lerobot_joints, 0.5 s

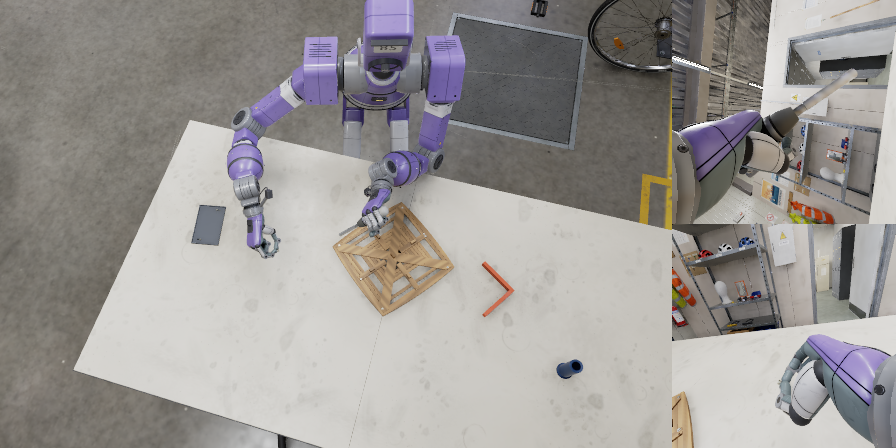R joints 43 54 -1 102 63 -51 49, 584 -331 134, 32 62 -72, 90 -42 4, 0, tips 18 40 105, 19 53 107, 7 45 62, -10 43 55. L joints 52 -1 -40 118 -46 -50 -4, 587 -8 261, 90 35 -26, -43 62 -66, 0, tips 35 -64 102, 20 -39 67, 5 -38 66, -10 -35 60. Torso joints 357. Base. Camera 1170 -88 1689, -40 -4 -92, -1 100 -3
{"right_j1.pos": 43.0, "right_j2.pos": 54.2, "right_j3.pos": -0.8, "right_j4.pos": 102.2, "right_j5.pos": 63.0, "right_j6.pos": -51.2, "right_j7.pos": 49.3, "right_grip.pos": 0, "right_thumb_x.pos": 17.8, "right_thumb_y.pos": 40.4, "right_thumb_z.pos": 105.3, "right_index_x.pos": 19.0, "right_index_y.pos": 53.3, "right_index_z.pos": 107.2, "right_middle_x.pos": 6.6, "right_middle_y.pos": 44.9, "right_middle_z.pos": 62.5, "right_ring_x.pos": -10.0, "right_ring_y.pos": 43.0, "right_ring_z.pos": 55.5, "left_j1.pos": 52.5, "left_j2.pos": -0.8, "left_j3.pos": -39.5, "left_j4.pos": 117.6, "left_j5.pos": -46.0, "left_j6.pos": -49.7, "left_j7.pos": -4.2, "left_grip.pos": 0, "left_thumb_x.pos": 35.0, "left_thumb_y.pos": -64.3, "left_thumb_z.pos": 102.2, "left_index_x.pos": 20.0, "left_index_y.pos": -38.6, "left_index_z.pos": 66.6, "left_middle_x.pos": 5.3, "left_middle_y.pos": -37.7, "left_middle_z.pos": 66.4, "left_ring_x.pos": -9.6, "left_ring_y.pos": -35.1, "left_ring_z.pos": 60.1, "t1.pos": 356.7, "forward.pos": 0.0, "left.pos": 0.0, "turn_left.pos": 0.0}

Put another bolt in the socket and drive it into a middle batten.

{"right_j1.pos": 49.3, "right_j2.pos": 49.0, "right_j3.pos": -6.6, "right_j4.pos": 94.8, "right_j5.pos": 86.0, "right_j6.pos": -55.2, "right_j7.pos": 23.7, "right_grip.pos": 0, "right_thumb_x.pos": 18.2, "right_thumb_y.pos": 43.5, "right_thumb_z.pos": 103.6, "right_index_x.pos": 20.0, "right_index_y.pos": 49.2, "right_index_z.pos": 105.1, "right_middle_x.pos": 6.6, "right_middle_y.pos": 45.0, "right_middle_z.pos": 62.5, "right_ring_x.pos": -9.9, "right_ring_y.pos": 42.6, "right_ring_z.pos": 55.8, "left_j1.pos": 52.5, "left_j2.pos": -0.9, "left_j3.pos": -39.4, "left_j4.pos": 117.7, "left_j5.pos": -45.7, "left_j6.pos": -50.0, "left_j7.pos": -4.3, "left_grip.pos": 0, "left_thumb_x.pos": 34.0, "left_thumb_y.pos": -64.3, "left_thumb_z.pos": 102.3, "left_index_x.pos": 21.5, "left_index_y.pos": -46.6, "left_index_z.pos": 57.6, "left_middle_x.pos": 5.1, "left_middle_y.pos": -45.5, "left_middle_z.pos": 60.1, "left_ring_x.pos": -9.7, "left_ring_y.pos": -42.2, "left_ring_z.pos": 53.3, "t1.pos": 356.7, "forward.pos": 0.1, "left.pos": 0.1, "turn_left.pos": 0.0}
